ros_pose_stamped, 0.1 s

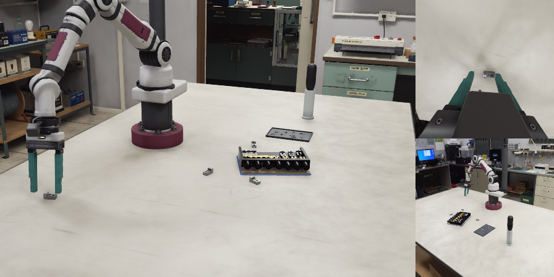R -71 -480 24, 5 -20 -98, 97 24 0, 50. Camera 661 -1350 532, -32 89 -33, 94 34 1
pose: {position: {x: -0.0708, y: -0.4799, z: 0.0235}, orientation: {x: 0.613, y: 0.784, z: -0.063, w: 0.084}}
gripper: {position: 0.0505}

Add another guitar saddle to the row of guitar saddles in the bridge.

pose: {position: {x: -0.0708, y: -0.4801, z: 0.0235}, orientation: {x: 0.612, y: 0.784, z: -0.063, w: 0.084}}
gripper: {position: 0.0105}
